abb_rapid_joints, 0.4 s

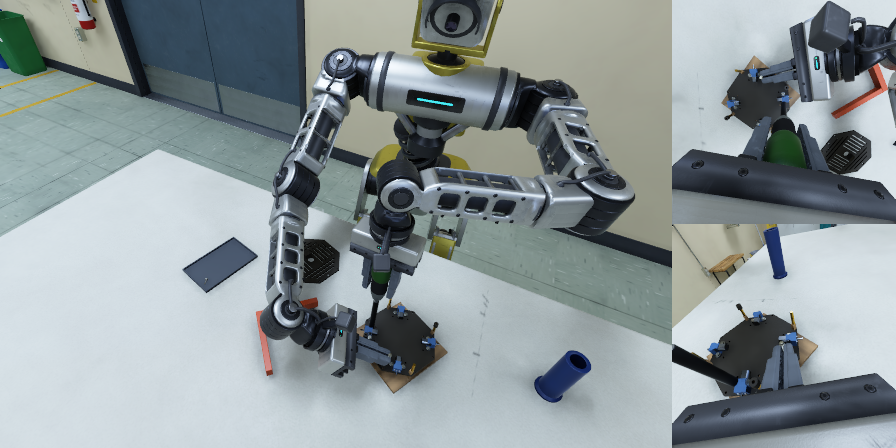R joints 57 6 -50 36 -75 79 -95, 527 27 37, -22 84 -49, 97 25 1, 3. L joints 87 11 -86 86 -98 93 64, 460 -10 153, 9 1 -100, -17 -98 -2, 36. Torso joints 360. Base. Camera 856 24 658, -70 -21 -68, -32 95 4
T_ROB_R: MoveAbsJ [56.5,6.1,-50.3,35.7,-74.9,79.3,-95.0], vmax, fine, tool0;
T_ROB_R: g_MoveTo 2.5;
T_ROB_L: MoveAbsJ [87.4,11.2,-85.5,85.9,-97.9,92.7,64.0], vmax, fine, tool0;
T_ROB_L: g_MoveTo 36.3;
Set_torso [360.1];
Set_base [0.0,0.0,0.0];

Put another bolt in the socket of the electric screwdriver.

T_ROB_R: MoveAbsJ [56.5,6.0,-50.5,35.5,-75.2,79.2,-94.9], vmax, fine, tool0;
T_ROB_R: g_MoveTo 5.1;
T_ROB_L: MoveAbsJ [87.6,11.2,-85.3,85.8,-97.4,93.0,63.8], vmax, fine, tool0;
T_ROB_L: g_MoveTo 26.5;
Set_base [0.0,-0.1,0.0];
